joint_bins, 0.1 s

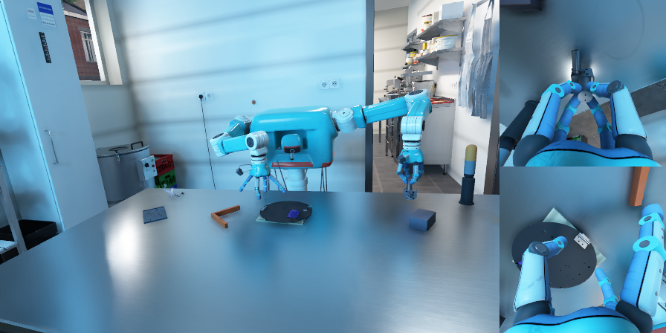R joints 83 19 -56 65 -105 101 60, 536 -45 90, -3 0 -100, -100 3 3, 63, tips 0 -39 126, 92 0 112, 0 38 126, -92 0 112. L joints 60 102 -65 106 -79 77 -56, 388 513 97, 0 0 -100, 25 -97 0, 13, tips 0 16 122, 11 0 122, 0 -11 122, -15 0 123. Torso joints 337. Base. Camera 1599 291 483, -91 -32 -24, -31 95 -9

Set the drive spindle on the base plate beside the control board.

128 128 128 128 128 128 128 253 128 124 127 125 128 129 128 133 126 131 128 129 128 128 128 128 128 128 128 0 128 128 128 128 128 128 128 127 128 128 128 128 128 128 128 128
